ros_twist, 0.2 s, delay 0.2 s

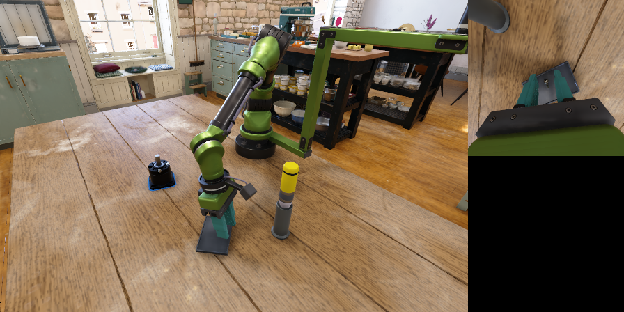R 365 293 37, -9 18 -98, 87 49 1, 34. Camera 601 621 494, -53 -67 -52, -79 61 1

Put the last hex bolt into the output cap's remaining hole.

twist: {linear: {x: 0.001, y: -0.002, z: -0.001}, angular: {x: -0.01, y: 0.01, z: -0.01}}
gripper: {position: 0.017}
